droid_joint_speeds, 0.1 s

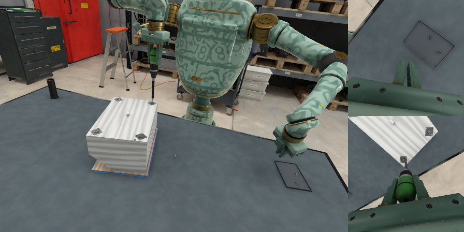R joints 106 30 -94 111 134 -107 119, 406 -95 353, -1 0 -100, -9 -100 0, 34. L joints 57 71 -81 86 118 -101 4, 324 479 103, -39 -2 -92, 62 74 -27, 8. Torso joints 389. Base. Camera 1068 385 574, -76 -41 -51, -52 85 10

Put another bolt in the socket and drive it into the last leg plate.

[0.00, 0.00, 0.00, 0.00, 0.00, 0.00, 0.00, 0.77, -0.19, -0.03, -0.10, -0.32, -0.59, 0.20, 0.13, 0.92, 0.000, 0.000, 0.000, 0.00]
